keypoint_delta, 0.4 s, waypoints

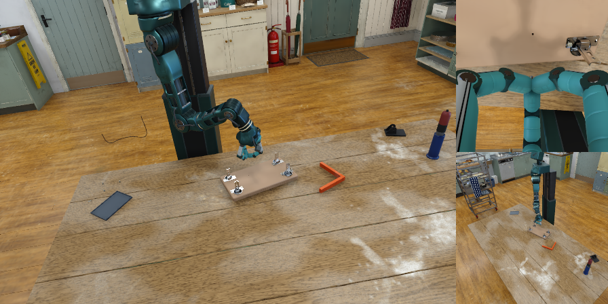R -3 764 1066, -13 98 12, -97 -15 17, 0, tips 0 -8 136, 7 4 136, -8 4 136. Base. Camera 870, -6 56 82, 99 11 0

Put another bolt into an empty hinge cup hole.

R652514550492498511500500500t500502499i498499499m502499499 B500500500
